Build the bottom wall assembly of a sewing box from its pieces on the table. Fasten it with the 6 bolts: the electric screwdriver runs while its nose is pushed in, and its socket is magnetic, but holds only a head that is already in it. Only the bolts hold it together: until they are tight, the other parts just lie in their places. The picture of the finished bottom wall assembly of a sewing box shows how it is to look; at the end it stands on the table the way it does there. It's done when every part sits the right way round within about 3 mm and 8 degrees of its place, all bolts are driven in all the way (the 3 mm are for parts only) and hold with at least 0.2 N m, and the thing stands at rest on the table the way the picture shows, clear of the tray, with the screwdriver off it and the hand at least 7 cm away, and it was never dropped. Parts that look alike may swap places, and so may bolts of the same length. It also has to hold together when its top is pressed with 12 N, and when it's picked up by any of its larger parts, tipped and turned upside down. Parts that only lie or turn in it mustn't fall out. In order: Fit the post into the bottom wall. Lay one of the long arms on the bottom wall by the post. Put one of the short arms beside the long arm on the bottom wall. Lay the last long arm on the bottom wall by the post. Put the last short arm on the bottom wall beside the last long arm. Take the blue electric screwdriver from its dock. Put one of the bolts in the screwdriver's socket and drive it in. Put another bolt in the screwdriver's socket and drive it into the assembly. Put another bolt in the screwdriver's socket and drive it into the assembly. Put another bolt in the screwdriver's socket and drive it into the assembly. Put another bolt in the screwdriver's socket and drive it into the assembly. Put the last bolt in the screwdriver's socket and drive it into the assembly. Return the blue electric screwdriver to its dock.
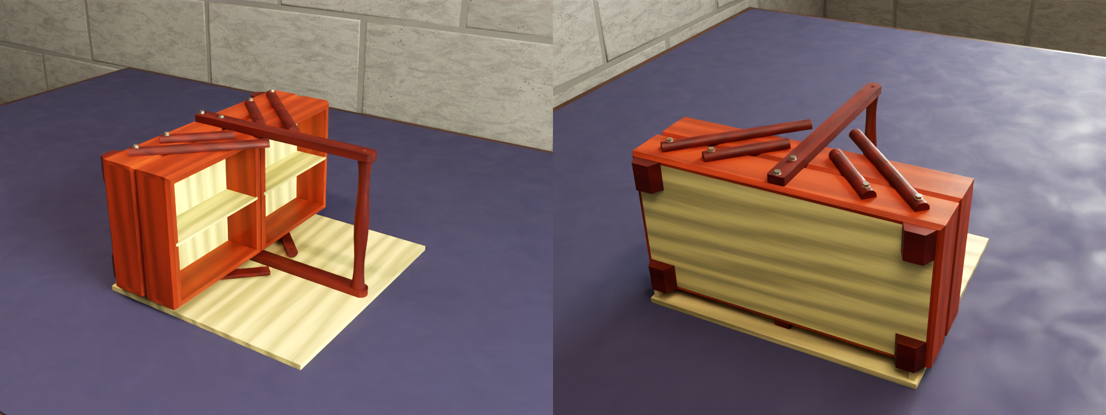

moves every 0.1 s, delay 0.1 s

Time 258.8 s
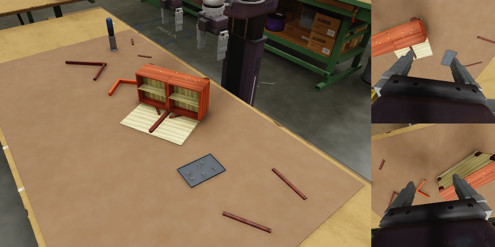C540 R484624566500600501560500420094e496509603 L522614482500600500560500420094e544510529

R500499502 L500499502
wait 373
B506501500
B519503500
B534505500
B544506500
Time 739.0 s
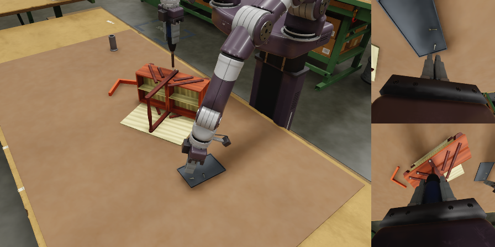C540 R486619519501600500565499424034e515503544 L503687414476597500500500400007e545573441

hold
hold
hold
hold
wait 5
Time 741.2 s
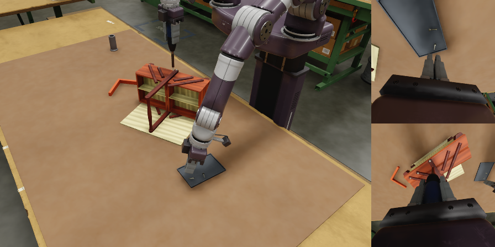C540 R486619519501600500565499424034e515503544 L503687414476597500500500400007e545573441

R500499499
R500501498501499500500
R500502498
R501503499
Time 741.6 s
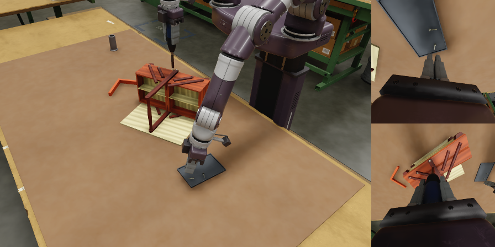C540 R486620518501600501566500425034e514504543 L503687414476597500500500400007e545573441

R501503500
R501503501
R501502501
R501502501
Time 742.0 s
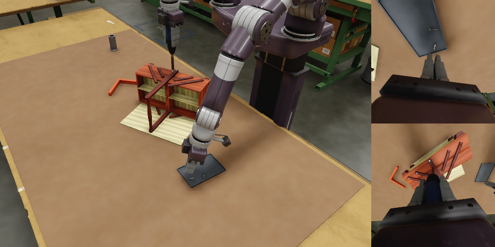C540 R486622518501600501566500425034e513505542 L503687414476597500500500400007e545573441

R501503501
R501503501
hold
R501502501
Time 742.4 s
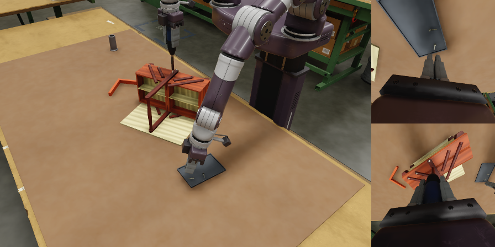C540 R486623518500600501566500425034e513505541 L503687414476597500500500400007e545573441

hold
R501500501
R501501501
R501502501
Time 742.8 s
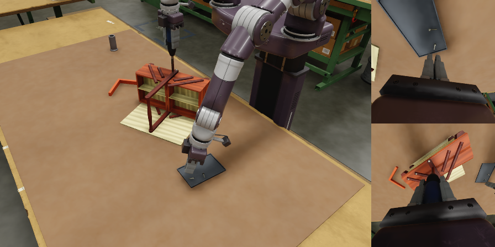C540 R486624518501600500566500425034e512506541 L503687414476597500500500400007e545573441

R501503501
R501503501
R501503501500500500500
hold
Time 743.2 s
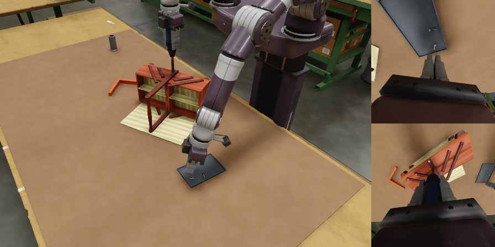C540 R486625518500600500566500425034e511506540 L503687414476597500500500400007e545573441

hold
R501502502
hold
hold
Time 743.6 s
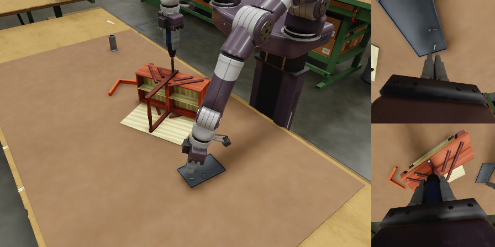C540 R486625518500600500566500425034e511507540 L503687414476597500500500400007e545573441

R501502501
hold
hold
hold
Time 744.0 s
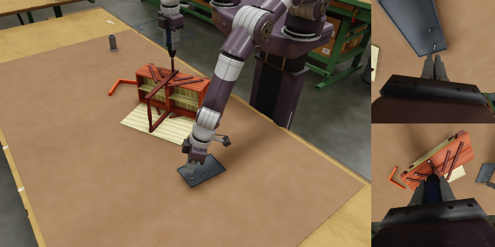C540 R486625518500600500566500425034e511507540 L503687414476597500500500400007e545573441

R501502502 L500500501
L500503501500499500500
L500508500500498500500
R501503501 L500512499500498500500
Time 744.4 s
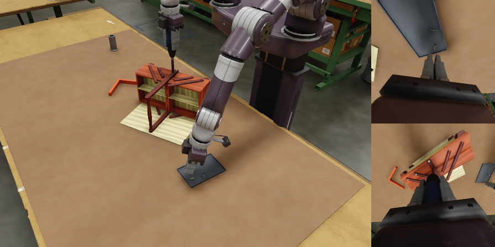C540 R486625518500600500566500425034e511507540 L503688414476597500501500400007e545574441

L500514500500497500500
L500513500
L500511501
L500507501
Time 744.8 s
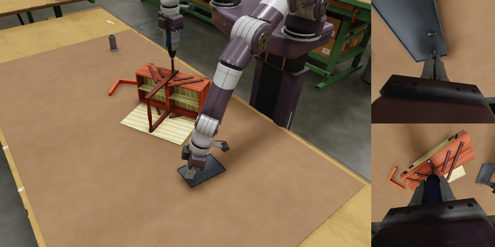C540 R486626518501600501566500425034e511507540 L503694414477597499504500400007e544580441

L500505501
R501503502
hold
hold
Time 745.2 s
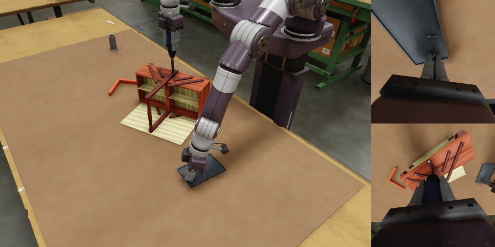C540 R486626518500600500566500425034e511507540 L502696414476597499504500400007e544582441

hold
hold
R501503501
L501499501500499501503
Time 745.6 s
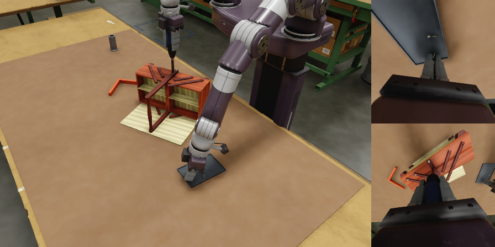C540 R486626518500600500566500425034e511507540 L503696414476597499504500400007e544582441

L501499501500499501503
L500499500500500500497
hold
hold
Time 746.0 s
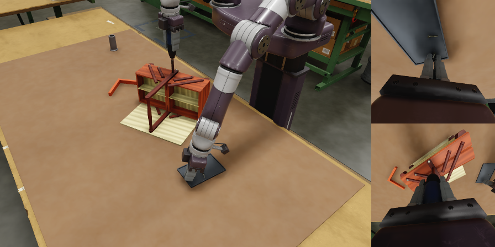C540 R486626518500600500566500425034e510507540 L503696414476597499505500400005e545582441

R501503502
Re500504501 L502500501500500498500
L505500501500500494500
L507500502500500493500
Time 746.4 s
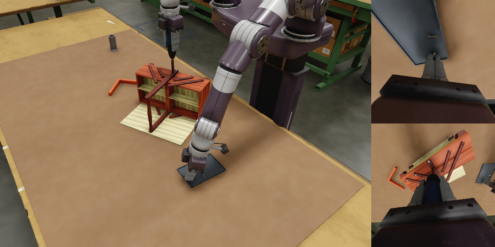C540 R486626518501600500566500425034e511508540 L503697414478598499505500400005e544583441

L507499501500500494500
L507500502501500492500
R501503501 L507502502501500486500
L506502500500500486500
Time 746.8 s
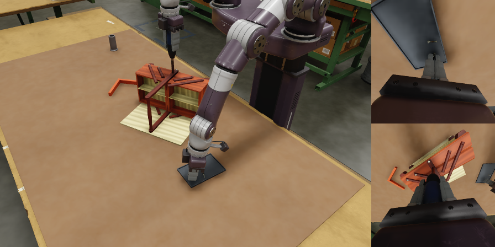C540 R486626518501600500566500425034e511508540 L506697414490599501505501400005e542582440

hold
hold
hold
hold
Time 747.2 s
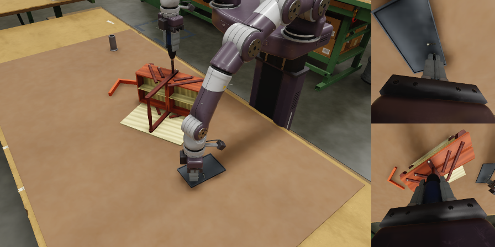C540 R486626518500600500566500425034e511508540 L507698414500600500505500400005e540585442

hold
R501503502 L500499500500500500495
hold
hold
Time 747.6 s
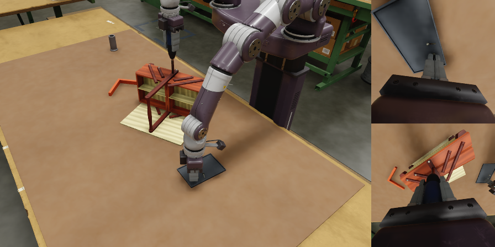C540 R486627518500600500566500425034e511508540 L507698414500600500505500400002e540585441

hold
R501503501
hold
hold
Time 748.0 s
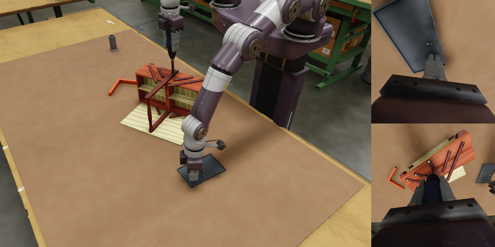C540 R486627518500600500566500425034e511508540 L507698414500600500505500400002e540585441

L500499501
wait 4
R501501502
R501496502
R501490501
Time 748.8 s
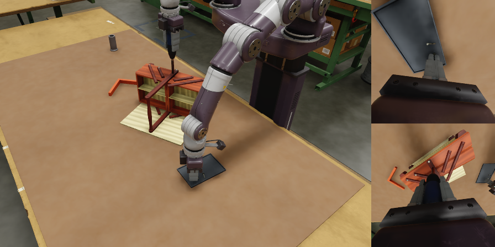C540 R486626518501600500566500425034e511508540 L507698414500600500505500400002e540585442

R502485498499499502500
R503482491496497504500 L501496501
R506490477491492509500 L502488501
R509499464487488513500 L502478500500499500500
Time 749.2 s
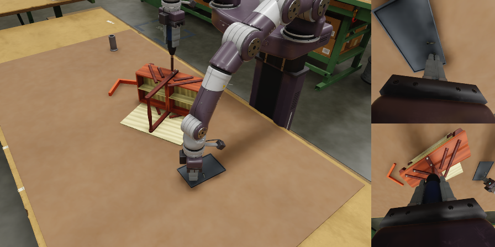C540 R486621515496600496568500427034e515505543 L507696414500600500505500400002e540584442

R512502458483487515500 L503466497500495499500
R513502457482487515500 L506456494500488499500
R514500456481487514500 L511453491500479500500
R518499454481488513500e510514486 L514455489501471500500
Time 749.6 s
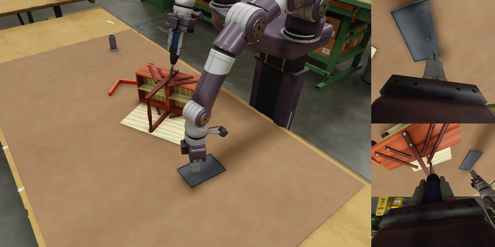C540 R490623497478593470581501441033e520506539 L509681412499600499517499401002e540571441

R521499455479488512500 L515456487501468499500e511463493
R524500457479488511500 L514456485501467499500
R526500459479487510500 L514454485501466499500
R528500461478487509500e506529476 L515454485500466499500
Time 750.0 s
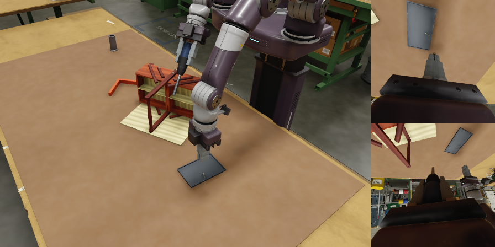C540 R500623476470572437591501458034e525515528 L515660405499600500565500424002e547550438

R530500462478487508500 L515454486500467500500e516468499
R532499462478488507500e509537473 L515455487500467500500
R535499462477488506500 L513454486501467499500e514471500
R538500464477488505500e513544476 L514457490501469499500
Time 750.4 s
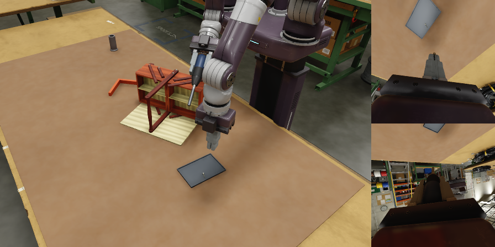C540 R512624461476549416596500472034e528525520 L521644400499600499591500458002e553539439

R538498466477488505500 L511463497500475500500e511474505
R535499471480490504500e515541483 L510475510500482499500
R526496480485493502500 L506482521500490499500e504479512
R517499489490495501500e506521494 L505493529
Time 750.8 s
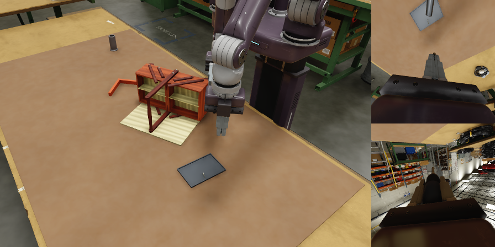C540 R527624446487520403599500487034e534542509 L525631400500600499599500489002e558529442

R508497495 L502494524e500486510
R502500500498499500500e500506501 L502498519
R500497501 L501497509
hold
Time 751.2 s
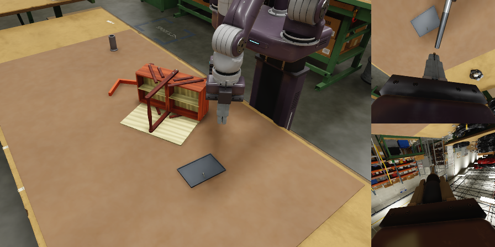C540 R530624444491513401600500490034e536548508 L526629409500600499600499491002e559524447

hold
hold
hold
hold
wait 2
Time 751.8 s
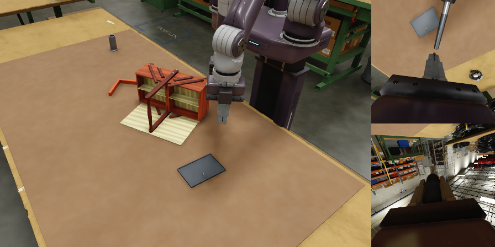C540 R530624444491513401600500490034e536548508 L526629409500600499600500491002e559523447

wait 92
L500498503
L501498506502500500500
L502499508
L501499509
L501498508501500500500
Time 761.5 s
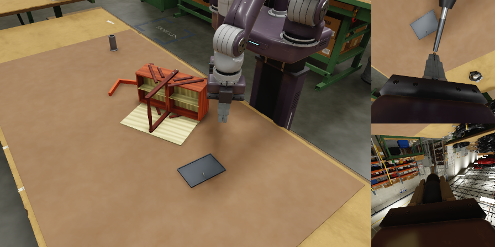C540 R530624444491513401600500490034e536548508 L526629411500600501600500491002e559523448

L501497508
L501498507
L501498506
hold
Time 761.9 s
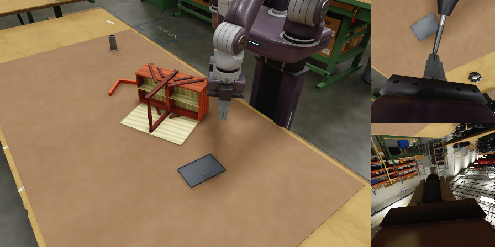C540 R530624445490513401600500490034e536548508 L527628413500600501600500491002e560522449

hold
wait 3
L502499502
L503499501
hold
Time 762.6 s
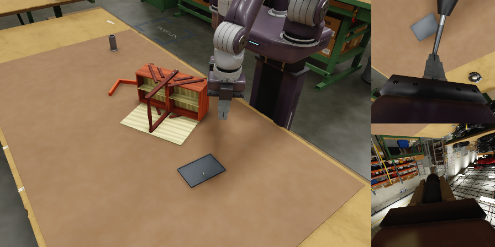C540 R530623445491513401600500491034e536548508 L527628413500600501600500491002e560522449

hold
hold
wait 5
L501499502500500500514
L501499502500500500512
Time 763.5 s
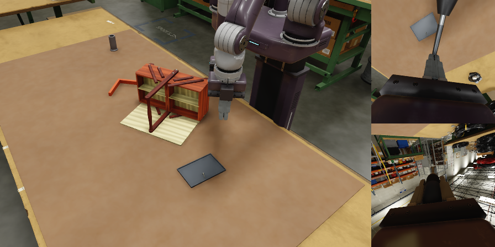C540 R530624444491513401600500491034e536548508 L527628413500600502600500491014e560522449

L501498502
hold
hold
hold
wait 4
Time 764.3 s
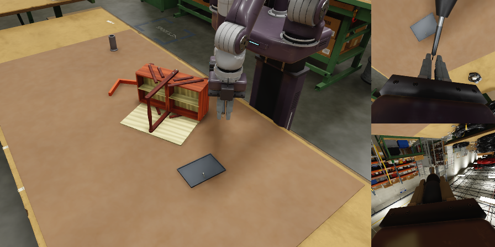C540 R530624444491513401600500491034e536548508 L527628413500600502600500491014e560522449

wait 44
L500498497
L499498490
L498497482
L497497476
R498498506502501500500 L497503478499499499500
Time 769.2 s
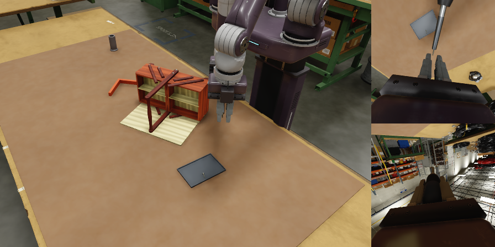C540 R530623444490513401600500490034e536548508 L527628408500600502600500491014e560523447

R496498512506501500500 L496512484498497499495
R491497521512502499500 L495526497496495499500
R487495530518504498500 L493539508494492498500
R486494536521505497500 L494546515493490498500
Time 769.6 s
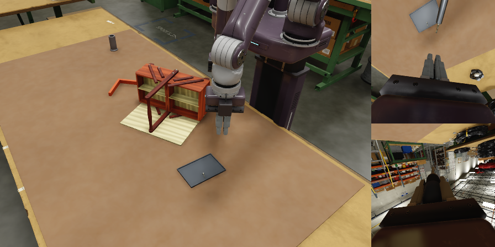C540 R527623450488527404599500488034e534537514 L525636401502600499600498496007e555532442

R486495537521505496500 L494547516492490498500
R486495536521506496500 L494547516492490499500
R486494535521506496500 L493546515492491500500
R486492536521506496500 L492546515492491501500
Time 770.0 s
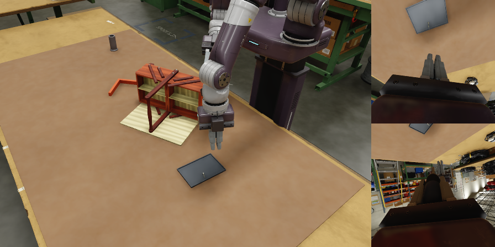C540 R521622464484553417598500481034e533523524 L522654406506599490599495510007e548541442

R486492538521507495500 L491546516492491502500
R486493539521508494500 L491545516492491502500
R487494539521508494500 L491542515493492502500
R487494539521508493500 L494535511495495502500
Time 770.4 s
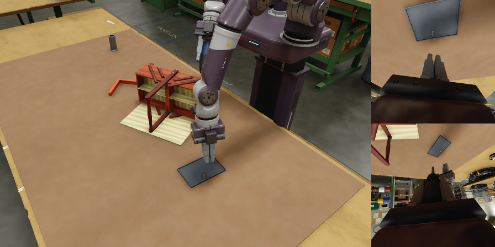C540 R515619481483580443596500471034e533508541 L518676413508598479597498525007e539561446

R486492540521509493500 L498526506
R486490539521510492500e497487513 L500515503
R487490538520510491500
R488491537519510490500
